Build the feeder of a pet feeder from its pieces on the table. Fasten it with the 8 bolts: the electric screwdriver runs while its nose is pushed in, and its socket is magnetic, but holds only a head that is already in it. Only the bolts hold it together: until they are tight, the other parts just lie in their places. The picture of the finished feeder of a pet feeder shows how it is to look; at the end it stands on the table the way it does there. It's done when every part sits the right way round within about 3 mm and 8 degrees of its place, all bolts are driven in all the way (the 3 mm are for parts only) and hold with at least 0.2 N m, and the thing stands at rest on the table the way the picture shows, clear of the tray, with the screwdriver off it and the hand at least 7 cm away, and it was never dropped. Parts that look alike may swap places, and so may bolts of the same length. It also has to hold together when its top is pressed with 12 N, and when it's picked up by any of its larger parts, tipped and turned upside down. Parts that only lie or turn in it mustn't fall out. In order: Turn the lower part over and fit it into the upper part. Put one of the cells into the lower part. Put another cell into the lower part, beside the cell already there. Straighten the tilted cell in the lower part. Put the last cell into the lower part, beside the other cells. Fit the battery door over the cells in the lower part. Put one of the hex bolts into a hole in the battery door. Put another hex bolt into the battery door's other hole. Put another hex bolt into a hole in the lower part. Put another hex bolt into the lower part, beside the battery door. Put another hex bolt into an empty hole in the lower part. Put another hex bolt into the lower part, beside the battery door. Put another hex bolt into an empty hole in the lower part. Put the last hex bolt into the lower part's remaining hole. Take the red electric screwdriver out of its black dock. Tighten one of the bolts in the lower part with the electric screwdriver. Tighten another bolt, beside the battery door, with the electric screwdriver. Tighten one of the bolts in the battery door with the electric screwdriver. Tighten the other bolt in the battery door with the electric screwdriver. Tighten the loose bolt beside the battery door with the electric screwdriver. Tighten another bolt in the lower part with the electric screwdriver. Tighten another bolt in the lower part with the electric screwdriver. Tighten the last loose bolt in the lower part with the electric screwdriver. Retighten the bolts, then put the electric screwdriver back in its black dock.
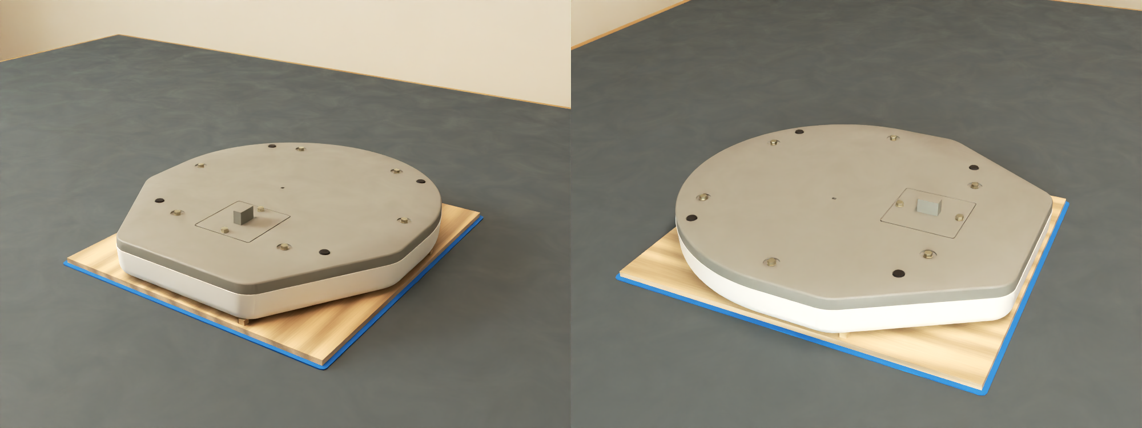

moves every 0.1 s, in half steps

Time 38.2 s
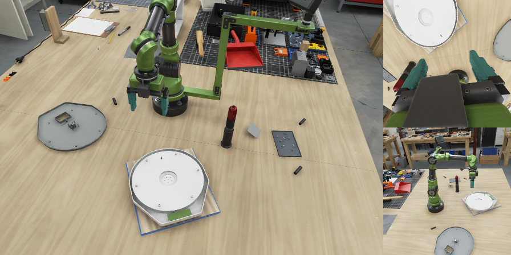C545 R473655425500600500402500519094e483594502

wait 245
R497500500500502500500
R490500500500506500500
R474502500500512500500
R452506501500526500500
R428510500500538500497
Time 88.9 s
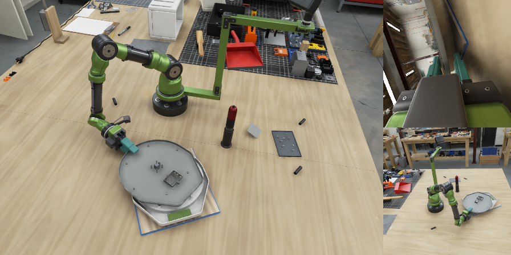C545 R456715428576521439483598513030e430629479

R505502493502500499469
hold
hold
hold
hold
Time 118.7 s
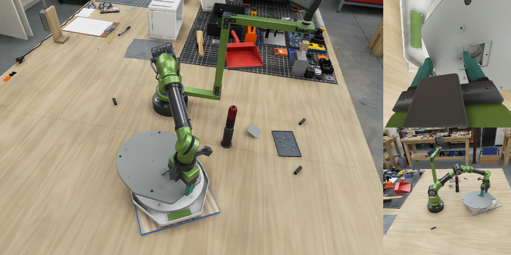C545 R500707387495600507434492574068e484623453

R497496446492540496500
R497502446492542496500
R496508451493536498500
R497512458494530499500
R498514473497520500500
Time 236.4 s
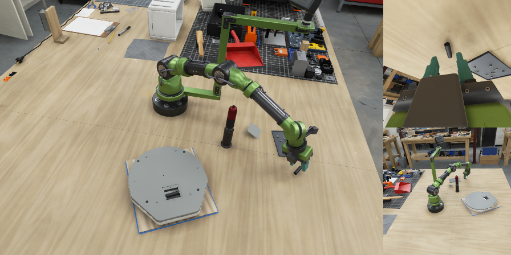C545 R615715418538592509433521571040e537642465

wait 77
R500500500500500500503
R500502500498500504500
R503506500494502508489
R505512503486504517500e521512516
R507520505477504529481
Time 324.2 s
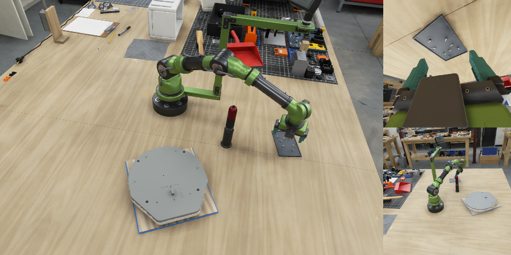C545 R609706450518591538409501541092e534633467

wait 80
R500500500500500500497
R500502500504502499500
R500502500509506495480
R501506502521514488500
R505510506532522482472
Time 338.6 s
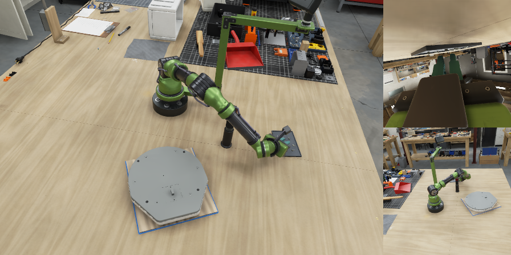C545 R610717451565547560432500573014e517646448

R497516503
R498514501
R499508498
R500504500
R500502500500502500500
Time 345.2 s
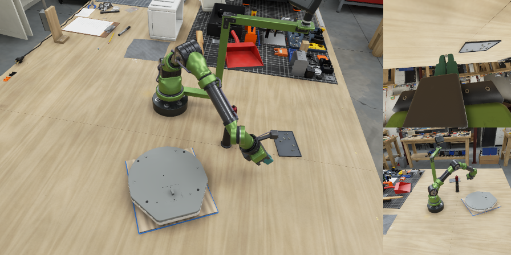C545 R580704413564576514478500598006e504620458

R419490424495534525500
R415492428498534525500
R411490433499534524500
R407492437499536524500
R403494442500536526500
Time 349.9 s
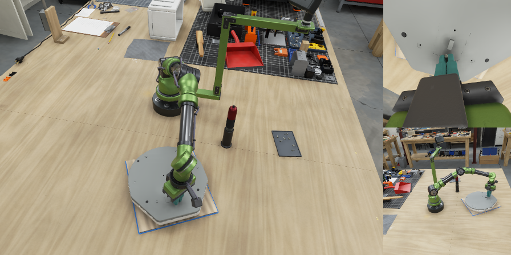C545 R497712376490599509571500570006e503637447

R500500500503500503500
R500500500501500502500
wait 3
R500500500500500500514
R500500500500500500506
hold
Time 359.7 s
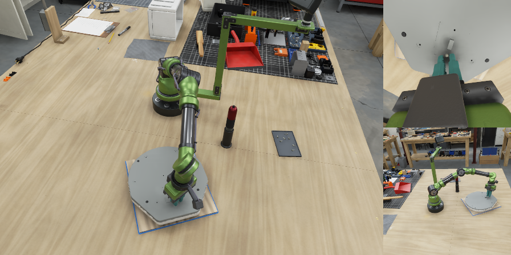C545 R497712376489599511571500570012e503638446

R500492500
R508482501500494500500
R518474503500488500504
R542470504499472498500
R568472507499454498500
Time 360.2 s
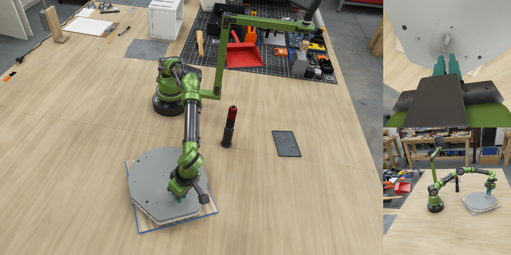C545 R499708376489599510566500575012e505636448

R586474510499440498500
R597478514499432498500
R603484522500428497500
R605490527500428497500
R605494530500428497500
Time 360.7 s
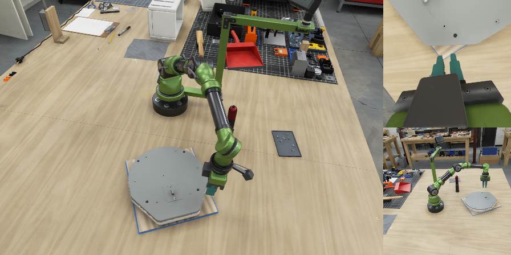C545 R527702381487599500505500600016e514631455

R603496532500428497500
R602498536502428496505
R602500543502428496503
R599502548500428497500
R596502553502428496500
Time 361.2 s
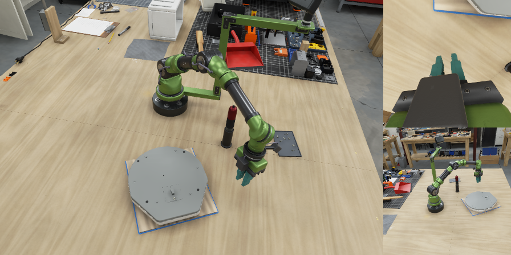C545 R555701391492600494441500581021e522628461

R593502556503428497500
R591502557503428497500
R589506561503430497500
R583512564503430500503
R580514569503430500500
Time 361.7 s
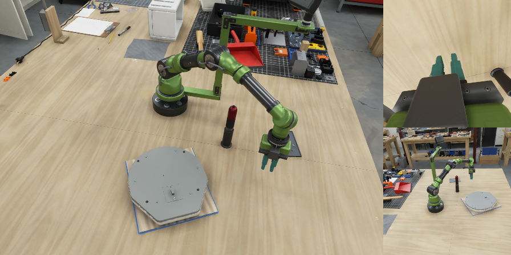C545 R578702405498600493405500532019e529628466

R580510572503428500504
R578510579504428499500e516510507
R571512584503430500500e510512500
R566516583503432500500e513516500
R565518586504430502500e520522502
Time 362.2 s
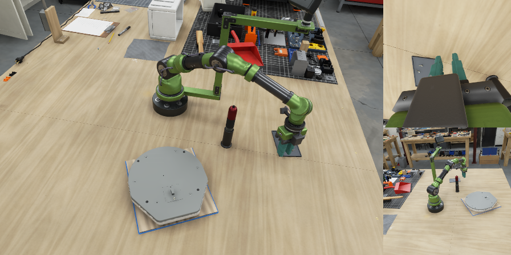C545 R600706428501600496408500460023e534631469

R561522587504430502500e521530501
R558524590501432502503e524534501
R552526582501438502500e525538502
R544530573501446502500e526538507
R530536553501460502500
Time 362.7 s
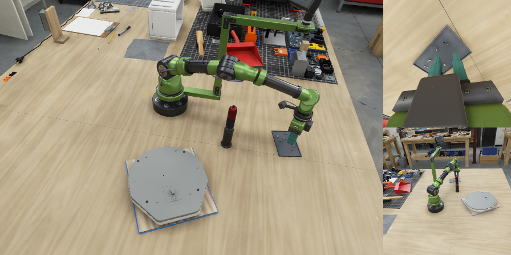C545 R615713450501600499448499415026e541641470

R520536530501476502500e516530500
R510528512500490500500
R504518505
R501508502
hold
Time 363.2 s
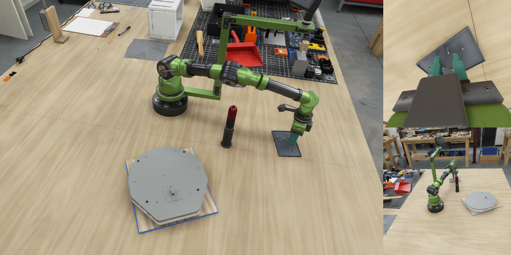C545 R618719455500600499457499410026e544646470

hold
hold
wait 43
R499500498500498500488
R499502498
R499506498500496500500
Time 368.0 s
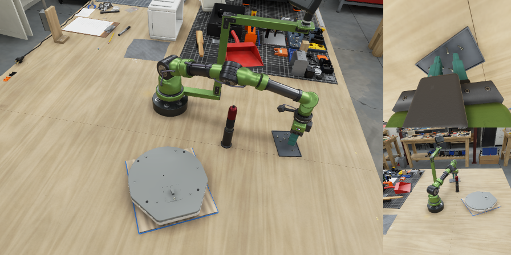C545 R618720454500600499458499409026e543645470

R497512497500492500500
R498516494500490500500
R498514494
R499512496500496500500
hold
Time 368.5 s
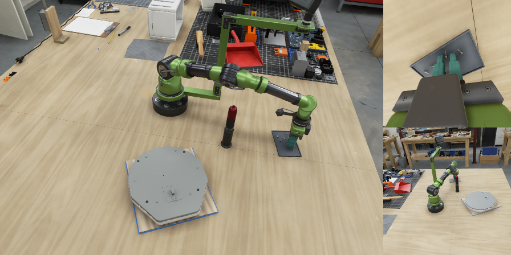C545 R618723453500600499464499407014e543647469

R500504500
R500502500500500500486
hold
hold
hold
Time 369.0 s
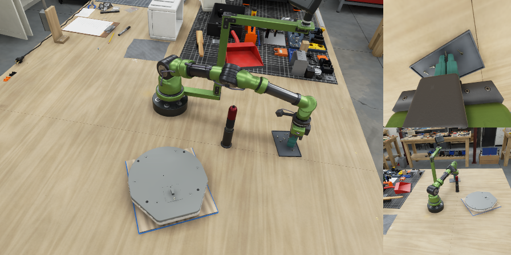C545 R618724453500600499464499407006e543647469

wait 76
R500498500
R500494500
R499486498500502500500
R495474494501506502500
R487464485503516503500
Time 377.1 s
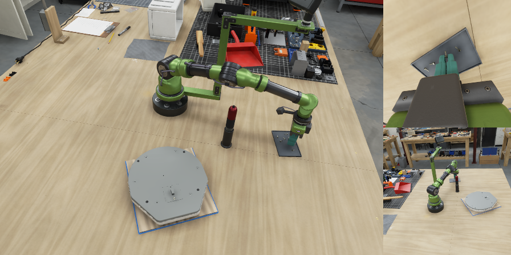C545 R617719452500600500461500408006e543646469

R475460469504532507500
R461464452506550511500
R452468441509564511500
R445474436512572511500
R441478435515576511500
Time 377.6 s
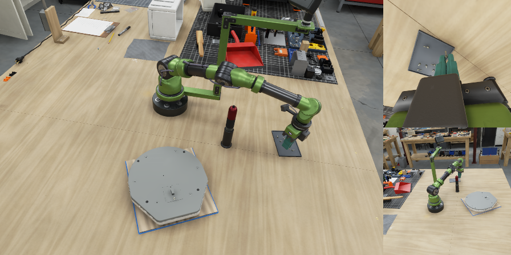C545 R605711438493599511419500442006e539644465

R440480436516576510500
R436482441516576507500
R436484447517576504500e441490453
R436484447517576502500
R436484447517576499500
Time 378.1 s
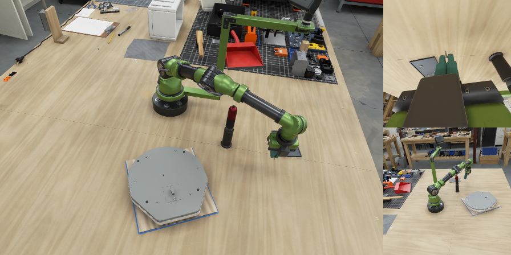C545 R589706424501596527400501503006e525643454

R434486448517576496500
R434488448518576493500
R435490452516576492500
R435492455515576490500
R433492456513576487500
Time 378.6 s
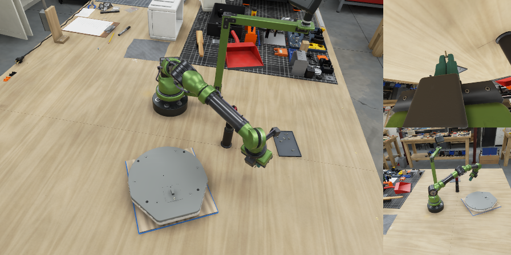C545 R569703410534589530432501574006e501634448

R430492456511576485500e397462507
R429492457509576485500
R429492457507576484500
R425494458504576483500
R423496460502576483500
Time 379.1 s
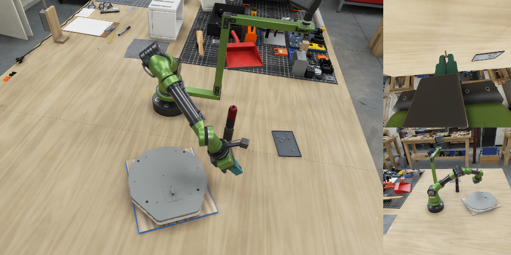C545 R549701399559581501498500600006e475623454

R421496461499576483500e432464546
R418498464496576483500
R415500466492576484500
R413502470490576485500
R412504474489576486500
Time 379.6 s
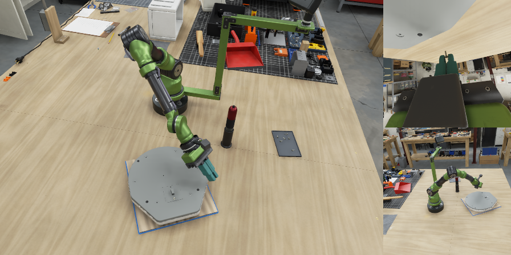C545 R526701391554570453565500576006e460614467

R411504477488576489500
R409508481485576491500e476498517
R409512487484574493500
R417510490483568496500
R431508492486556499500
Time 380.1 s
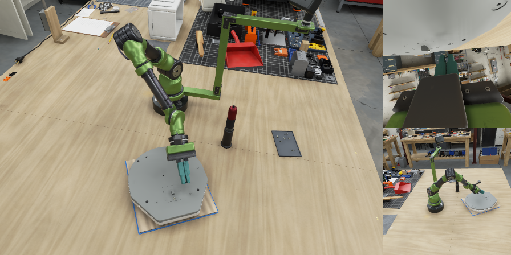C545 R503704388515558420598501519006e453615471

R454506494492538499500
R475504498494520499500
R489502499497508500500
hold
hold
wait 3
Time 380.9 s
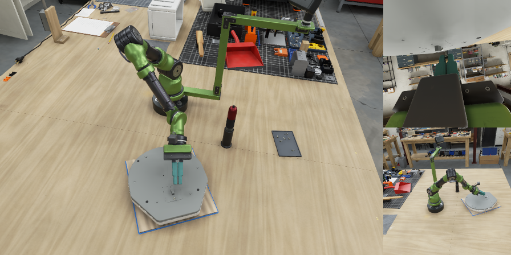C545 R498704387504555417600501506006e454616469

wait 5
R496502501497502500500
R488504502
R481508502494500499500
R476510502490500500500
R477512501490500500500
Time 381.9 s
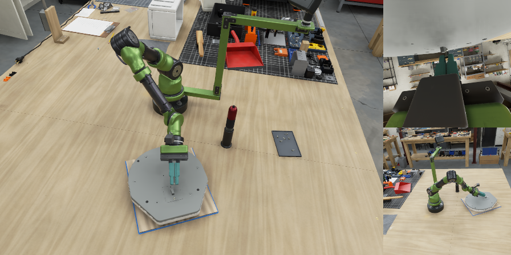C545 R494706388504551414600501505006e450619468

R482512500494500499500
R490510500497500500500
R496510501
R498508501
R500504500
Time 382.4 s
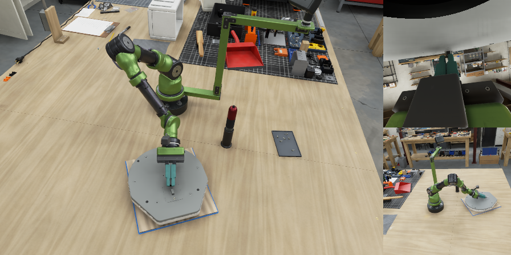C545 R491708388504548412600501505006e446623467

R500504497
R500504497499500498500
R500502497496500498500
R500500500492500499500
R500500500490500500500
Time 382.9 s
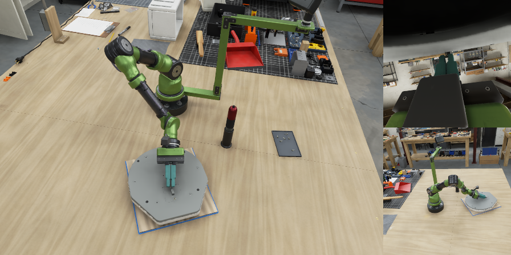C545 R491709387504545411600501505006e445625466

R500502500492500499500
R500500500492500499500
R500500500492500499500
R500500500493500501500
hold
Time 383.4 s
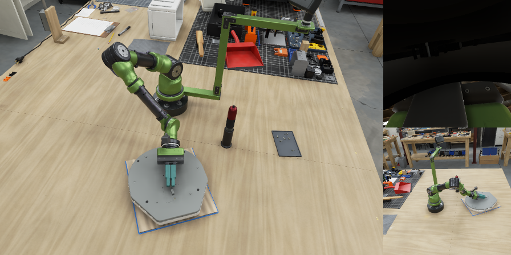C545 R491709388504539408600501505006e442629464

R502500499497500500500
hold
hold
hold
hold
